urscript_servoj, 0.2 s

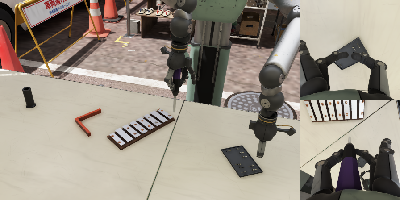R joints 106 15 -112 86 -74 15 12, 575 -74 253, 1 0 -100, -85 53 -1, 22, tips 0 -22 144, 23 85 143, 0 18 145, -23 78 145. L joints 84 20 -119 50 -63 12 -62, 658 269 69, 1 6 -100, 99 -12 0, 6, tips 0 12 129, 23 -102 129, 0 -11 131, -23 -101 131. Torso joints 793. Base. Camera 1503 81 808, -80 -23 -56, -28 96 1
servoj([1.8430, 0.2700, -1.9470, 1.4933, -1.2883, 0.2676, 0.2025]) # right
rq_move(211) # right
set_thumb([0.000, -0.022, 0.144]) # right
set_index([0.023, 0.085, 0.143]) # right
set_middle([0.000, 0.018, 0.145]) # right
set_ring([-0.023, 0.078, 0.145]) # right
servoj([1.4718, 0.3512, -2.0771, 0.8784, -1.1057, 0.2046, -1.0816]) # left
rq_move(243) # left
set_thumb([0.000, 0.012, 0.129]) # left
set_index([0.023, -0.102, 0.129]) # left
set_middle([0.000, -0.011, 0.131]) # left
set_ring([-0.023, -0.101, 0.131]) # left
set_torso([0.793])
set_base([0.000, 0.000, 0.0000])

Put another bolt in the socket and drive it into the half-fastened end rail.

servoj([1.8896, 0.2703, -1.9558, 1.5075, -1.2912, 0.3065, 0.2115]) # right
rq_move(240) # right
set_thumb([0.000, 0.001, 0.135]) # right
set_index([0.023, 0.089, 0.140]) # right
set_middle([0.000, -0.017, 0.126]) # right
servoj([1.5229, 0.3636, -2.1073, 0.9327, -1.1140, 0.2270, -1.0483]) # left
set_thumb([0.000, 0.013, 0.129]) # left
set_ring([-0.023, -0.103, 0.129]) # left
set_torso([0.766])
set_base([0.000, 0.000, -0.0001])
